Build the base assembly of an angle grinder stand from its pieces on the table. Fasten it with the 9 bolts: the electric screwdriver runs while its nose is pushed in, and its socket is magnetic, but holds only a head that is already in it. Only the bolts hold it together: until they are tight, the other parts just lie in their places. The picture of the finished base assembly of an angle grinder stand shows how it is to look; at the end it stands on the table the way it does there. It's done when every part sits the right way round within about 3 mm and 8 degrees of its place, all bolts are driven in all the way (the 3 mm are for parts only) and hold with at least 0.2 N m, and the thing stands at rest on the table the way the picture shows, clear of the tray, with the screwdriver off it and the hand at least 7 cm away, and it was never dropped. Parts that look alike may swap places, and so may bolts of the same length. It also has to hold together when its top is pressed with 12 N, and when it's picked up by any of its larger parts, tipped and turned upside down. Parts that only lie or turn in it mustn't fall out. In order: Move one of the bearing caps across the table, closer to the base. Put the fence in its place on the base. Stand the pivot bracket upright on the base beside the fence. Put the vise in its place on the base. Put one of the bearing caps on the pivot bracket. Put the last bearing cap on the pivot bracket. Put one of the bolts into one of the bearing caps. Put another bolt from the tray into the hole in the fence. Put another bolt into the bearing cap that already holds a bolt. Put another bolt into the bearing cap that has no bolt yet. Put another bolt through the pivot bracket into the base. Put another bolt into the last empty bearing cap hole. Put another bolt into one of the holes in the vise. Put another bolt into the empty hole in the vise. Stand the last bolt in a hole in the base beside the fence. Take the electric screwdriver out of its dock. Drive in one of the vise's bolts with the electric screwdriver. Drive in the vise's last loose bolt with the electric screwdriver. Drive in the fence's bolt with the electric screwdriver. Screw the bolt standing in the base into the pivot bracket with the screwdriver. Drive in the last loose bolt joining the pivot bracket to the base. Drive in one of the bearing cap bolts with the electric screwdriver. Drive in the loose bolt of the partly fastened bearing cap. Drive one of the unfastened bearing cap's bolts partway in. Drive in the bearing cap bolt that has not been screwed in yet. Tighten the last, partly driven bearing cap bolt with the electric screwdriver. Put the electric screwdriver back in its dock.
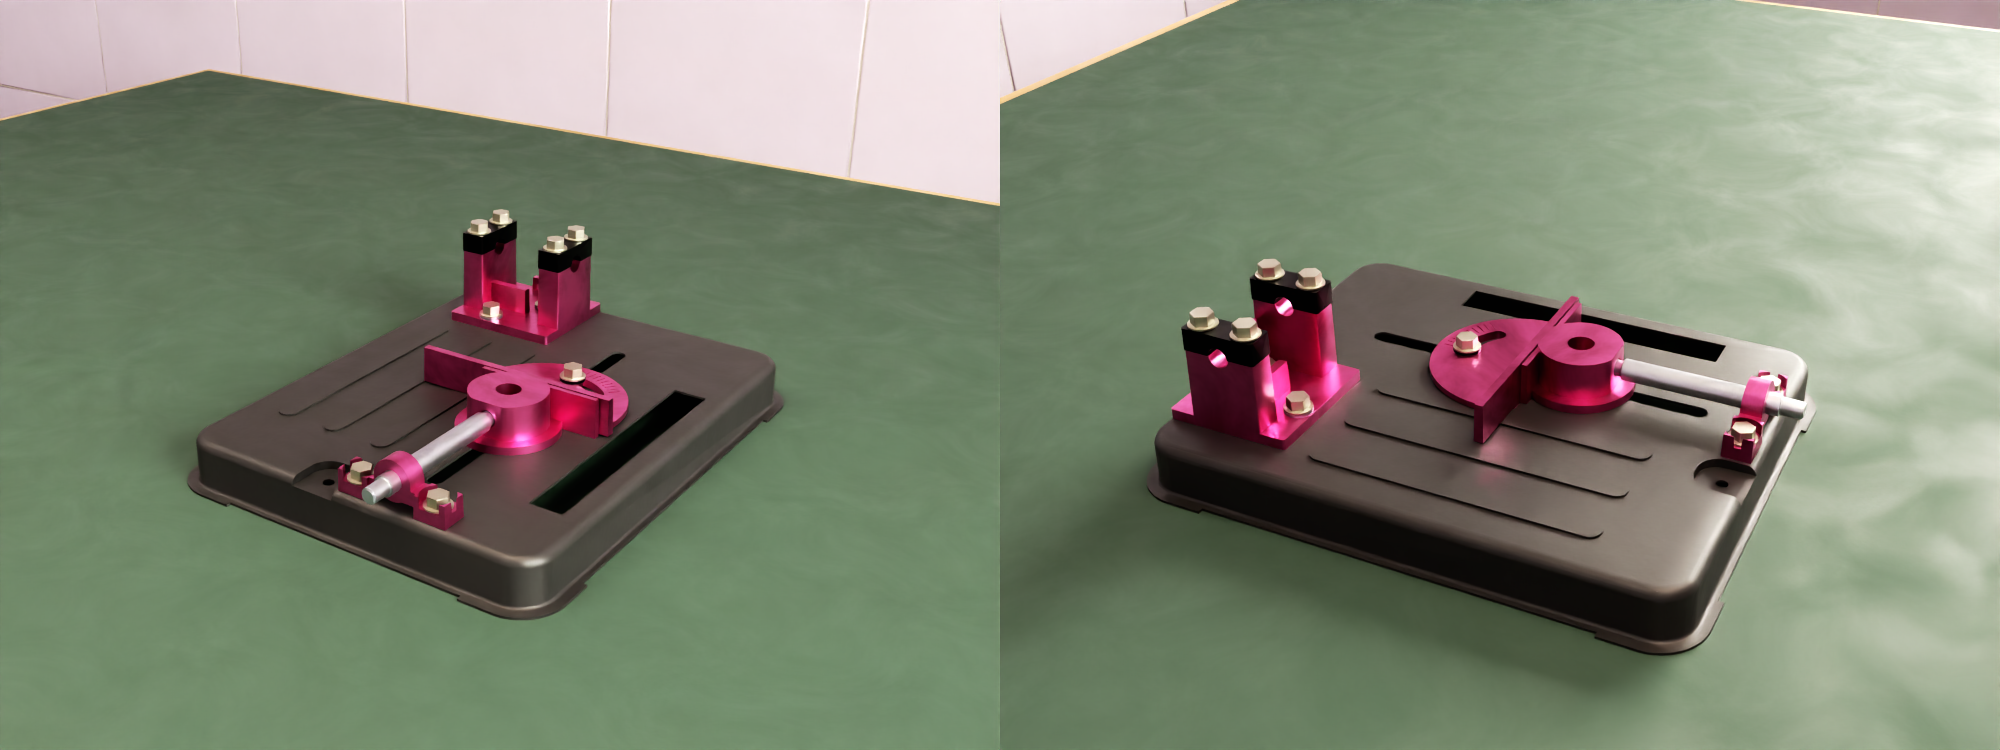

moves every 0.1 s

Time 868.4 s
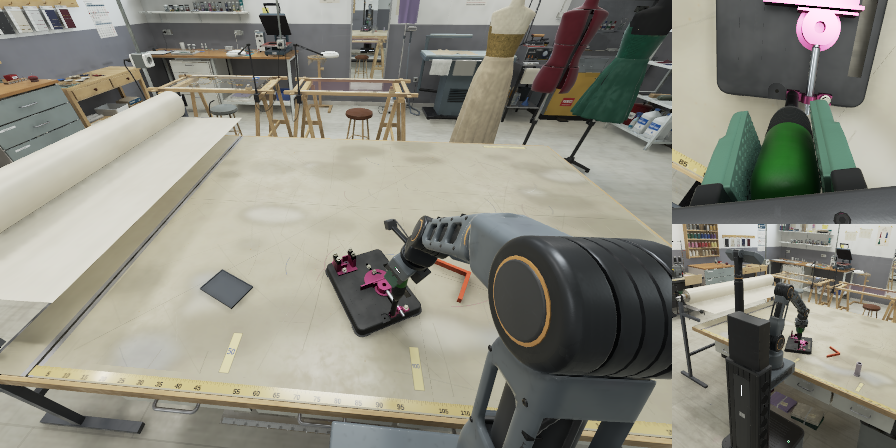C539 R540637362480595526579500561036e546542280

hold
R500503500
R500503500
hold
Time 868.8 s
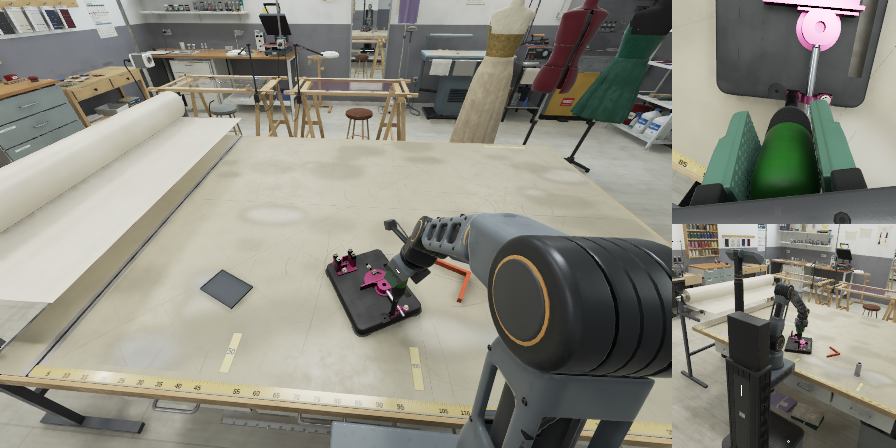C539 R540638362480595526579500561036e546542280

R501503500
hold
R500503500
R500504501
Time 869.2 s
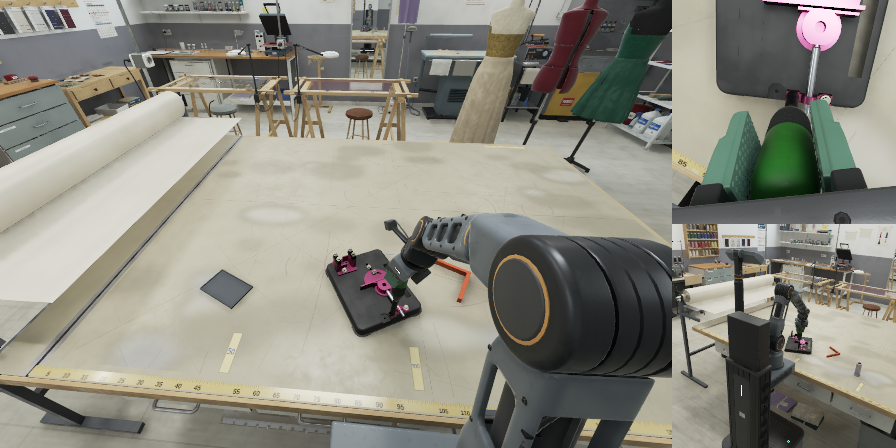C539 R540638362480595526579500561036e546542280

hold
hold
hold
hold
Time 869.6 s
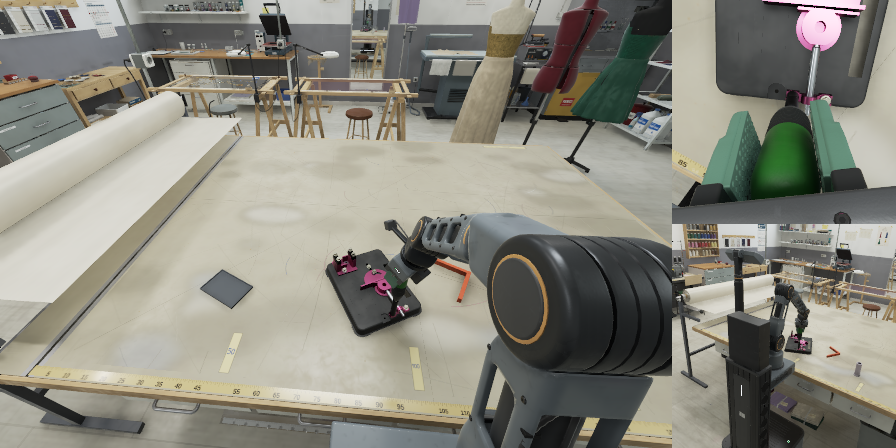C539 R540638362480595526579500561036e546542280

hold
hold
hold
hold
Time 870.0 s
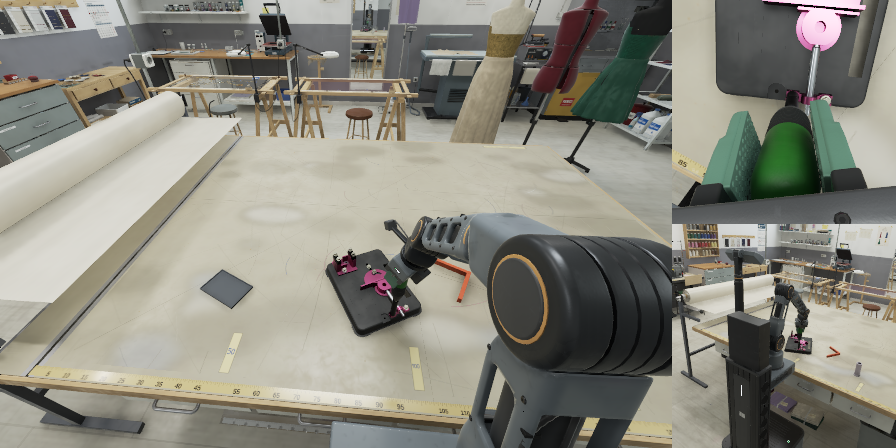C539 R540638362480595526579500561036e546542280

hold
hold
hold
hold
